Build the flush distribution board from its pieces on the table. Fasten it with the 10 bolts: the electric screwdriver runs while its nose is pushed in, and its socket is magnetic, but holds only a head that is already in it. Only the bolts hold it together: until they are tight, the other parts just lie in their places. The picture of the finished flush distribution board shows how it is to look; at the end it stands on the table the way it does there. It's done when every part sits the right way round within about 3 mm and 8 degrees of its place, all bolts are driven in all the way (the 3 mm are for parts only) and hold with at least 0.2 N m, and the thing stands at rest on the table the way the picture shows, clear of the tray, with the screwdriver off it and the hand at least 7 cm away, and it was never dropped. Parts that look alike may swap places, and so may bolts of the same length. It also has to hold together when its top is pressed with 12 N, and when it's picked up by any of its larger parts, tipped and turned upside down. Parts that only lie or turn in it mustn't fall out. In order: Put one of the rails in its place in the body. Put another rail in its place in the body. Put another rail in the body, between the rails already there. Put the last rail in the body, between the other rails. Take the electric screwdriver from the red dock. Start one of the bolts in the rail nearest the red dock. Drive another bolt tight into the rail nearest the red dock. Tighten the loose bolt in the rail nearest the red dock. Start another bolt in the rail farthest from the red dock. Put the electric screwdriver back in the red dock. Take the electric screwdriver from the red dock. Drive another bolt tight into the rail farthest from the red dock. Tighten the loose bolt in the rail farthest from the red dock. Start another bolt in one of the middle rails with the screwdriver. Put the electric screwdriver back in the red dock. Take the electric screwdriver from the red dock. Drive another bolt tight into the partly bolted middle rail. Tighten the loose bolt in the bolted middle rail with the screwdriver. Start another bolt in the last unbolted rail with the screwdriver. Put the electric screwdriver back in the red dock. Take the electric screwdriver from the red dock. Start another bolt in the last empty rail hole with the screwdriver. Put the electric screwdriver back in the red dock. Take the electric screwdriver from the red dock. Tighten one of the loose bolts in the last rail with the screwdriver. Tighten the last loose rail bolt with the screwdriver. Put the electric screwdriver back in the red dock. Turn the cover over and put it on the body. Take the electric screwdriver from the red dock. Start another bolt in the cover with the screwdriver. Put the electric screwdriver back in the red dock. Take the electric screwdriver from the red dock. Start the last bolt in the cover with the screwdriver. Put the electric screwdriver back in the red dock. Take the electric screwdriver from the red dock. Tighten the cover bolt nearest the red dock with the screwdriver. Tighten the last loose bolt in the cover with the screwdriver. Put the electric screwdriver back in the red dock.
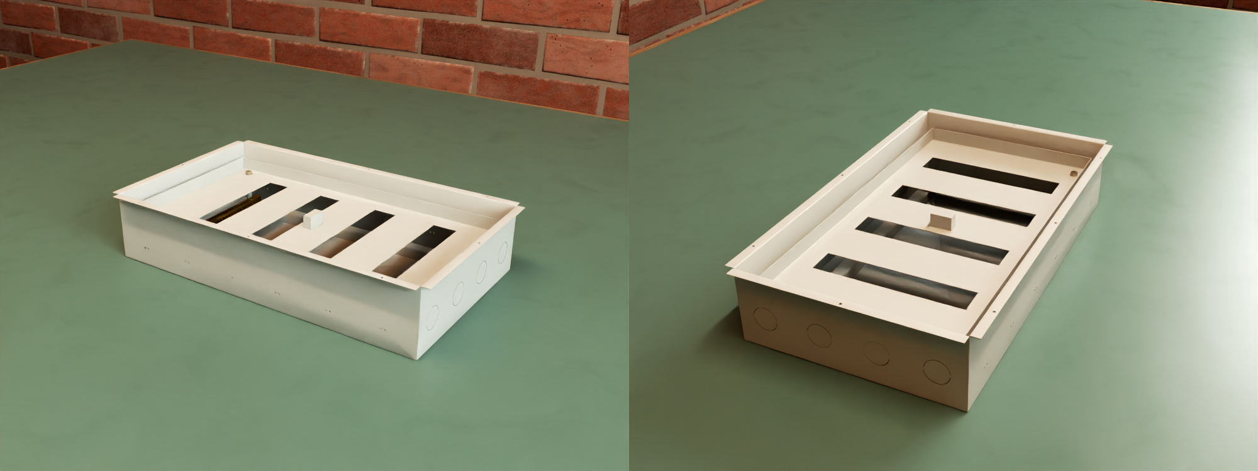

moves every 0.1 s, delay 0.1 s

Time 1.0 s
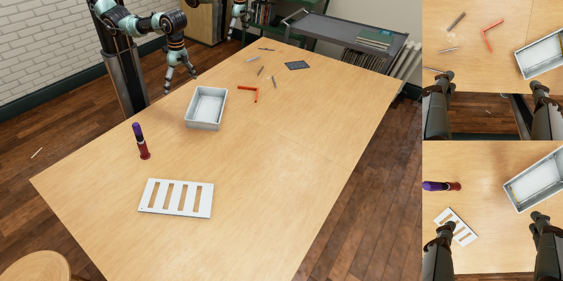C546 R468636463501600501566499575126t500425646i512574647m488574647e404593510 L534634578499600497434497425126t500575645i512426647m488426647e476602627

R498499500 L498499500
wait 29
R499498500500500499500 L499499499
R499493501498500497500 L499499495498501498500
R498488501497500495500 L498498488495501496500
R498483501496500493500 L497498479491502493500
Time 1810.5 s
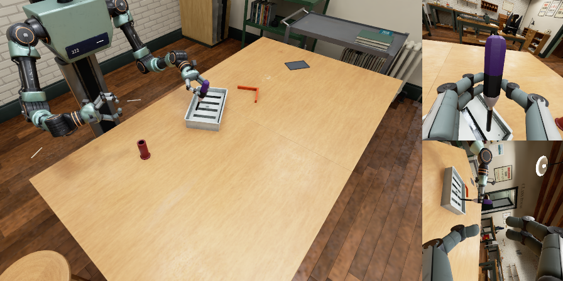C546 R407650447587495549503401485040t500471629i512528631m488528631e298675469 L485666491548529417416486447024t500521646i512479646m488479646e402680585

L468500501488510485500
L471506504489507487500
L478512505491504490500
L486517504493502494500
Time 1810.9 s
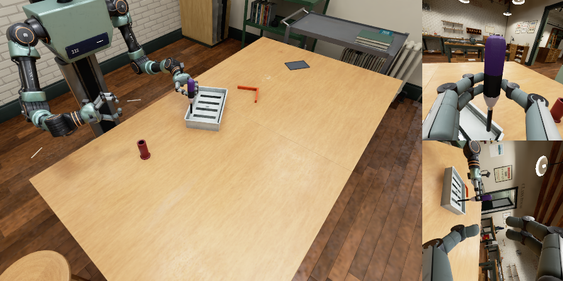C546 R407650447587495549503401485040t500471629i512528631m488528631e298675469 L472668491541505409409496459024t500521646i512480646m488479646e391686592

L494517503496501497500
L498513502
L499508501
L499501501
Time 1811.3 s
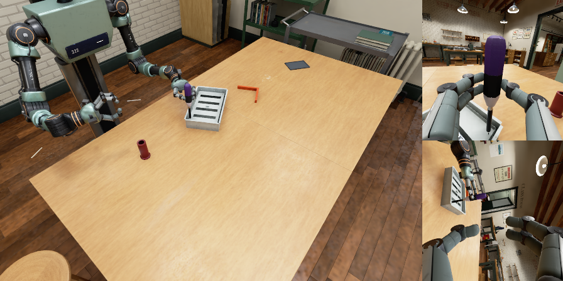C546 R407650447587495549503401485040t500471629i512528631m488528631e298675469 L470675492540499408408498460024t500521646i512480646m488479646e386687596

hold
L499498501
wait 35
L499499501
L499500501
L499500501
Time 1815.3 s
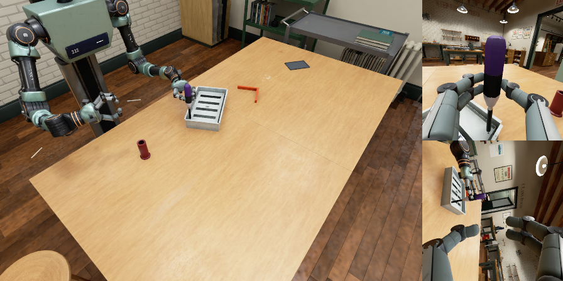C546 R407650447587495549503401485040t500471629i512528631m488528631e298675469 L470675492540499408408498460024t500521646i512480646m488479646e386687596

L499500501
L499500501
L499500501
hold
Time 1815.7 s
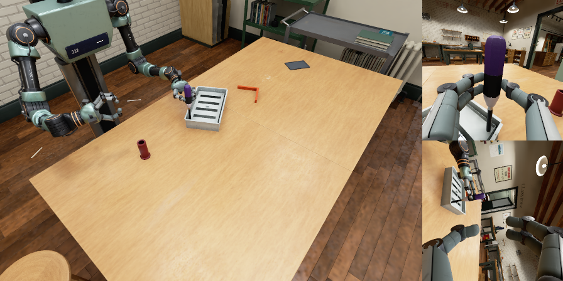C546 R407650447587495549503401485040t500471629i512528631m488528631e298675469 L470676492540499408408498460024t500521646i512480646m488479646e385688596

hold
Li500518494
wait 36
L500499501
hold
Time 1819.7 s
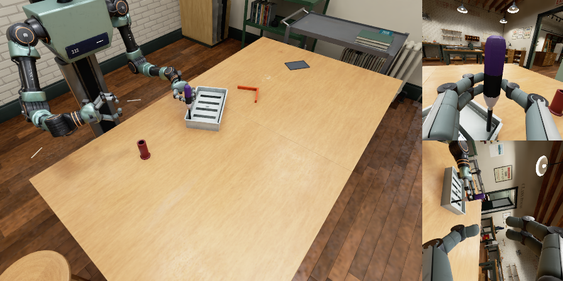C546 R407650447587495549503401485040t500471629i512528631m488528631e298675469 L470676492540499408408498460024t500520646i512480646m488479646e385688596

hold
L499499501
L499500501
L500501501
L500501501
